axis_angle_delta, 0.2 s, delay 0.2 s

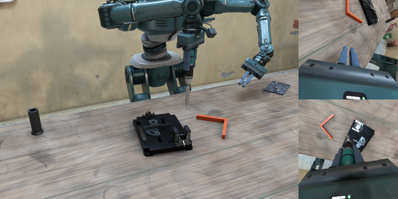R 527 -133 299, 0 0 -100, 50 -87 0, 30. L 363 269 93, 22 -76 -62, -70 -56 44, 9. Base. Camera 1364 -634 655, -82 34 -45, 38 92 0

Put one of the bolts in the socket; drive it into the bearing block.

right position: 3.7 -5.4 -1.7; rotation: -0.32 -0.94 -0.14 0.2; gripper: 0.0
left position: -1.8 10.0 -1.2; rotation: 0.47 0.70 0.54 21.2; gripper: 1.0
base: 0.0 0.0 0.0
